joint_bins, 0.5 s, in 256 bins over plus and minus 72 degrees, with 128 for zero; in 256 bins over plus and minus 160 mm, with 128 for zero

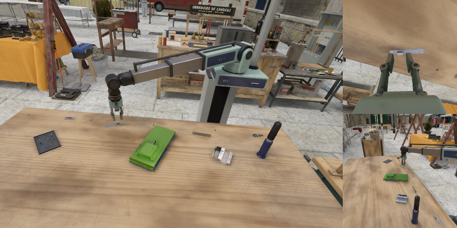R joints 62 82 194 194 0 -82 -86, 443 -743 58, 0 0 -100, 41 -91 0, 31. Torso joints 670. Base. Camera 1267 -445 686, -82 2 -57, -3 100 8

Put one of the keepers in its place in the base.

129 127 129 129 128 129 127 82 128 128 128 128
